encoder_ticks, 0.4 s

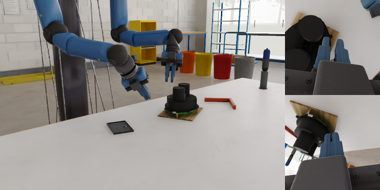R joints -18 10 73 38 -74 55, 469 51 110, -2 63 -78, -71 -56 -43, 2. L joints 19 -8 103 37 -84 -67, 445 203 155, 36 -51 -78, -75 -65 8, 13. Torso joints 804. Base. Camera 1277 -635 389, -75 61 -25, 64 77 -1
1842,2163,2881,2481,1205,2676,2,2269,1952,3215,2472,1095,1281,13,804,0,0,2048

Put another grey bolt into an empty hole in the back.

1835,2174,2866,2534,1228,3022,0,2242,2092,3041,2543,938,976,13,804,0,0,2048
